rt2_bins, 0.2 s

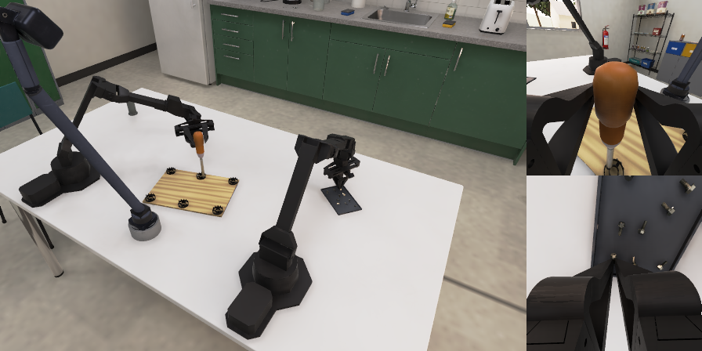R 548 -480 775, 0 0 -100, -89 45 0, 1. L 314 1 944, -63 -76 -12, -77 64 -1, 37. Camera -491 -757 1633, 68 40 -62, 52 -86 0

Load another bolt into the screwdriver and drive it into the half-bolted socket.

0 128 128 128 128 128 128 255 129 127 129 129 128 128 130
